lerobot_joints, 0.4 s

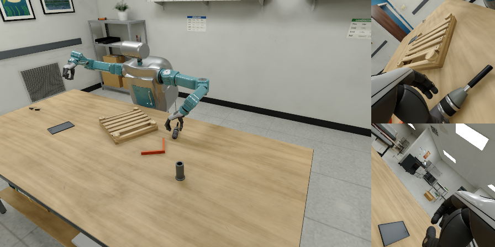R joints 121 82 -71 118 85 -57 23, 573 -320 263, 40 14 -90, 85 31 43, 1, tips 18 35 106, 19 58 107, 6 44 74. L joints 89 88 -69 80 125 -81 -77, 479 504 45, 0 0 -100, -41 91 0, 50, tips 15 -14 124, 24 -79 125, 6 -79 125. Torso joints 108. Base. Camera 1487 1180 761, -75 -45 -49, -50 87 -2
{"right_j1.pos": 121.4, "right_j2.pos": 81.8, "right_j3.pos": -70.9, "right_j4.pos": 118.3, "right_j5.pos": 85.2, "right_j6.pos": -57.3, "right_j7.pos": 22.5, "right_grip.pos": 1, "right_thumb_x.pos": 17.7, "right_thumb_y.pos": 35.4, "right_thumb_z.pos": 106.1, "right_index_x.pos": 18.6, "right_index_y.pos": 58.4, "right_index_z.pos": 107.5, "right_middle_x.pos": 6.4, "right_middle_y.pos": 43.6, "right_middle_z.pos": 74.1, "left_j1.pos": 88.6, "left_j2.pos": 87.9, "left_j3.pos": -68.5, "left_j4.pos": 80.4, "left_j5.pos": 125.4, "left_j6.pos": -80.5, "left_j7.pos": -76.7, "left_grip.pos": 52, "left_thumb_x.pos": 15.1, "left_thumb_y.pos": -14.2, "left_thumb_z.pos": 124.2, "left_index_x.pos": 24.0, "left_index_y.pos": -79.2, "left_index_z.pos": 125.1, "left_middle_x.pos": 6.4, "left_middle_y.pos": -79.3, "left_middle_z.pos": 125.1, "t1.pos": 107.9, "forward.pos": 0.0, "left.pos": 0.0, "turn_left.pos": 0.0}

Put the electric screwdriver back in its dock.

{"right_j1.pos": 121.4, "right_j2.pos": 81.8, "right_j3.pos": -70.9, "right_j4.pos": 118.3, "right_j5.pos": 85.2, "right_j6.pos": -57.3, "right_j7.pos": 22.5, "right_grip.pos": 1, "right_thumb_x.pos": 17.7, "right_thumb_y.pos": 35.4, "right_thumb_z.pos": 106.1, "right_index_x.pos": 18.6, "right_index_y.pos": 58.4, "right_index_z.pos": 107.4, "right_middle_x.pos": 6.4, "right_middle_y.pos": 44.0, "right_middle_z.pos": 74.3, "left_j1.pos": 87.3, "left_j2.pos": 87.8, "left_j3.pos": -69.2, "left_j4.pos": 80.1, "left_j5.pos": 125.9, "left_j6.pos": -79.0, "left_j7.pos": -78.0, "left_grip.pos": 52, "left_thumb_x.pos": 15.6, "left_thumb_y.pos": -14.2, "left_thumb_z.pos": 124.8, "left_index_x.pos": 23.7, "left_index_y.pos": -79.0, "left_index_z.pos": 125.5, "left_middle_x.pos": 6.5, "left_middle_y.pos": -79.3, "left_middle_z.pos": 125.2, "t1.pos": 107.9, "forward.pos": 0.2, "left.pos": 0.0, "turn_left.pos": 0.0}
